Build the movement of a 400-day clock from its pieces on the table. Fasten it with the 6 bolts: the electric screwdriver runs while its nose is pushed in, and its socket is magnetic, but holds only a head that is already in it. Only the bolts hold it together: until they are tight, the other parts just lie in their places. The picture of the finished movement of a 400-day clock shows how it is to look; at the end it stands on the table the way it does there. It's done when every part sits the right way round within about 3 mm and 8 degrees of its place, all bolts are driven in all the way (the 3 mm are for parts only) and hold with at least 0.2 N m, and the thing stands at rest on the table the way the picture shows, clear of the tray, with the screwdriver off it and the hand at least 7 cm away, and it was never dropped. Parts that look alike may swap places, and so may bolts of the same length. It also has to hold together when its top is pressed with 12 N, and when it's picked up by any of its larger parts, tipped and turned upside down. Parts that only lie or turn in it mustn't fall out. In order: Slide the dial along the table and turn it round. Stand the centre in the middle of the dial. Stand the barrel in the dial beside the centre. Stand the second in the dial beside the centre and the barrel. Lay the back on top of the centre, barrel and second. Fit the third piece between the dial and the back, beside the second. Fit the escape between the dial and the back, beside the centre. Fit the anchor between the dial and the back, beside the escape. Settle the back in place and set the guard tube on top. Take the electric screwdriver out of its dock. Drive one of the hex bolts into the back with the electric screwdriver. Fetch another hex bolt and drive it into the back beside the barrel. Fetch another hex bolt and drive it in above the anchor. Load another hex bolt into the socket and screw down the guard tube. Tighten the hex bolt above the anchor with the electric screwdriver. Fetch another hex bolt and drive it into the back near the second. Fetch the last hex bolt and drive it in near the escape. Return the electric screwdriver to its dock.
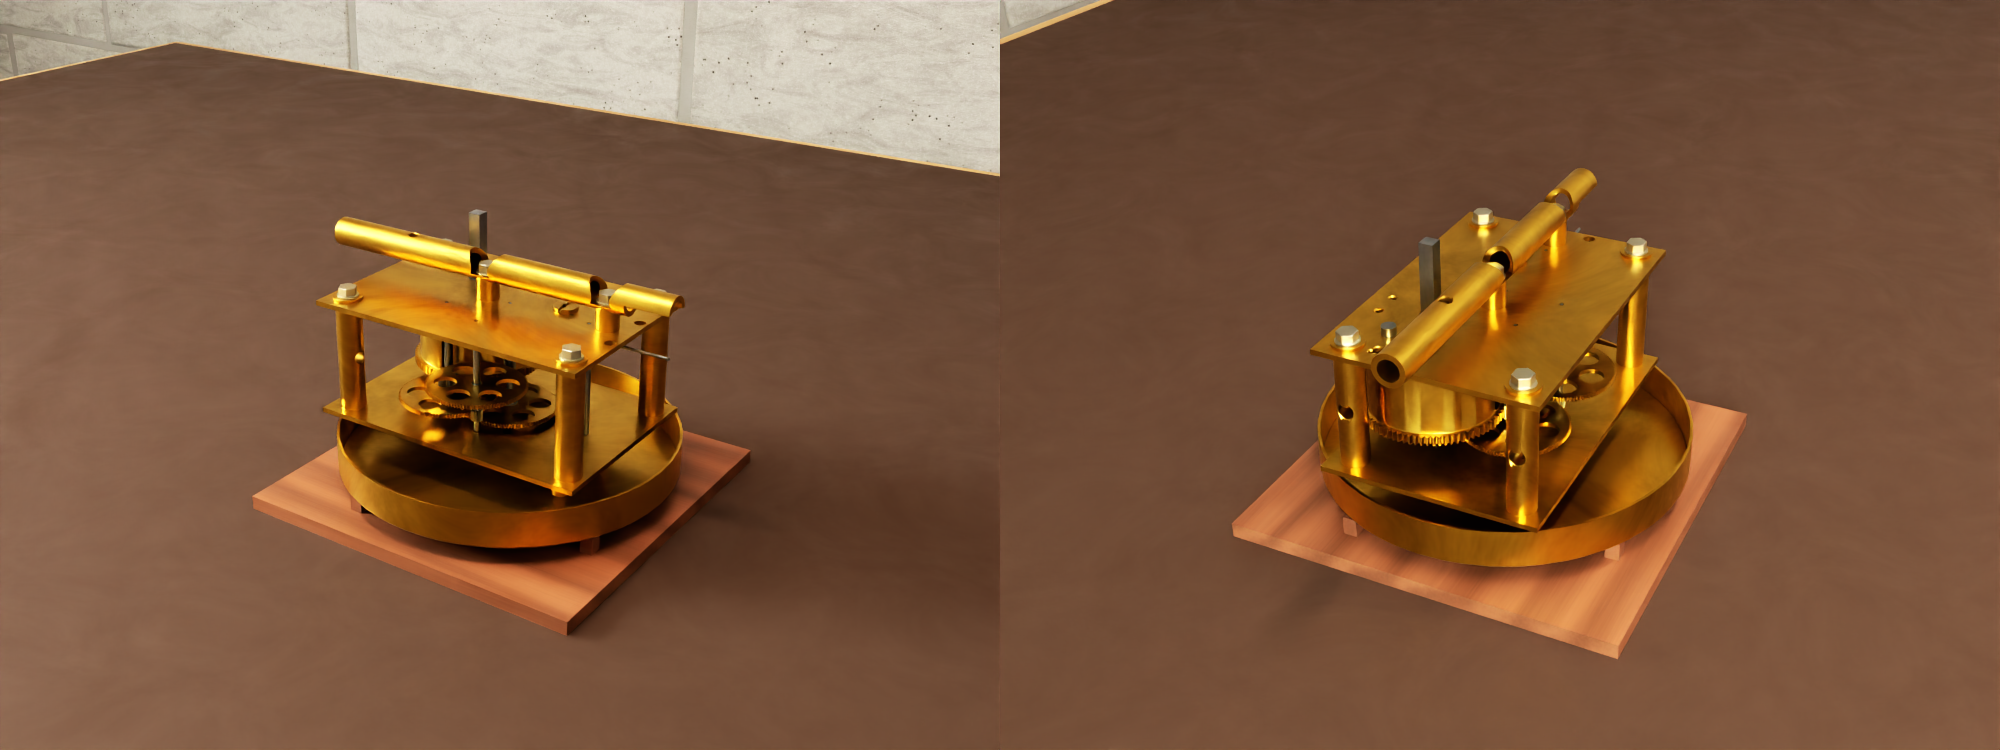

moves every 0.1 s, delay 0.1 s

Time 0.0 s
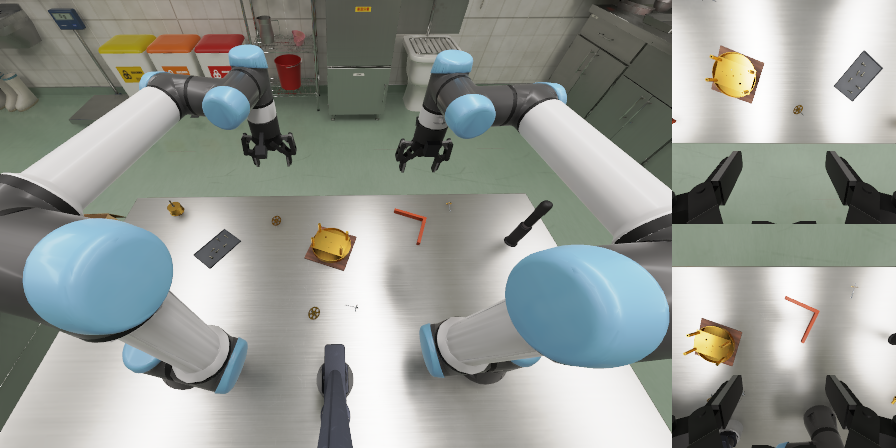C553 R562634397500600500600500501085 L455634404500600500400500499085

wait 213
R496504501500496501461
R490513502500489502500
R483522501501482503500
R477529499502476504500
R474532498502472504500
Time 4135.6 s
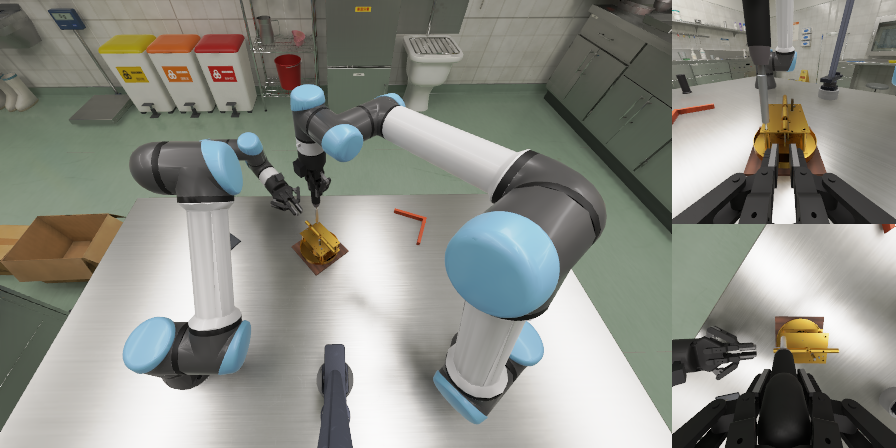C553 R485649393499600501564501423035 L466689404563521425423500436012

hold
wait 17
R499499501500500499500
R498499501499500498500
R497500501
hold
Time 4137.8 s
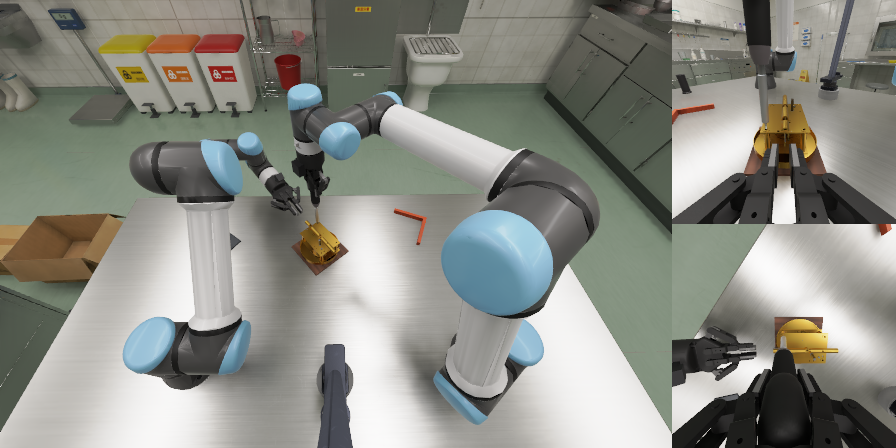C553 R485649393501600500564499423035 L466689404563521425423500436012

hold
hold
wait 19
R501499501
R502498501499500501500
R503498501499500502500
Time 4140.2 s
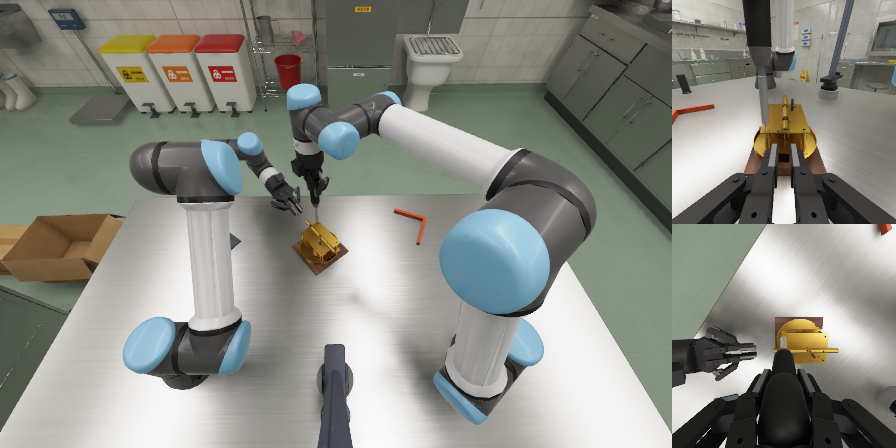C553 R484649393501600500564499423035 L466689404563521425423500436012

hold
hold
hold
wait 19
R500500500
R500502500
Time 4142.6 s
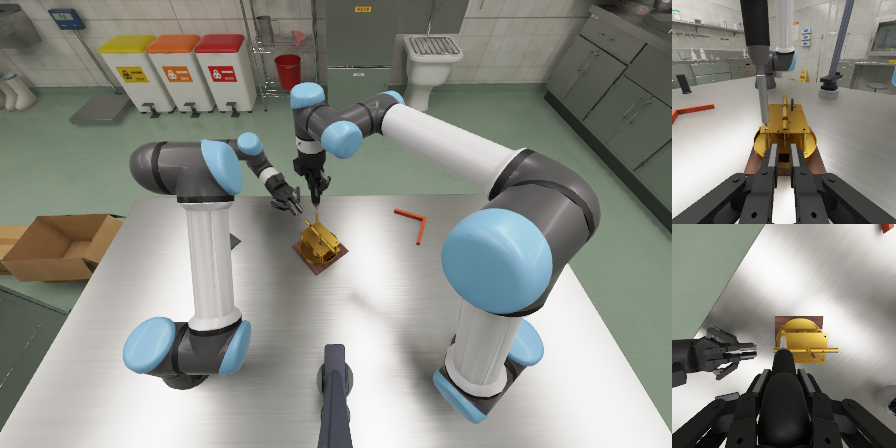C553 R485649393500600499564500423035 L466689404563521425423500436012

R500503500
R500503500
R500504500
R500502500
R500501500
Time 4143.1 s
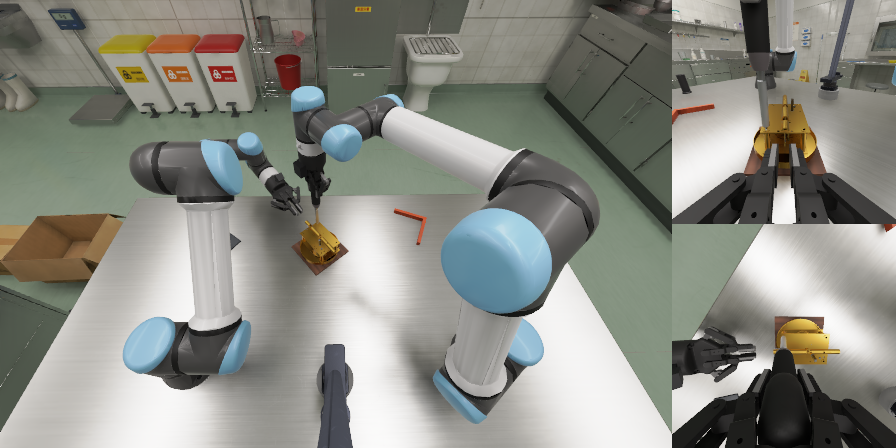C553 R485651393500600499564500423035 L466689404563521425423500436012

R500501501
R500502501
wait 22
R500502500
R500503500
R500504500
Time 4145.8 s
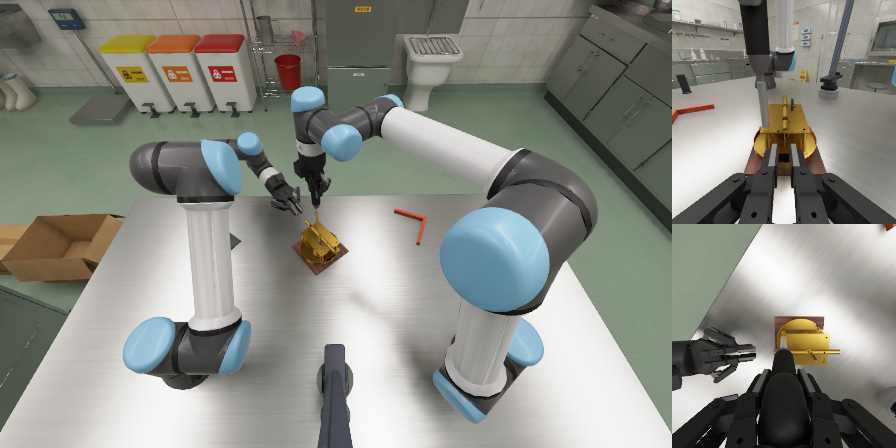C553 R485651394500600499564499423035 L466689404563521425423500436012

R500504500
R500504500
hold
R500504500
hold
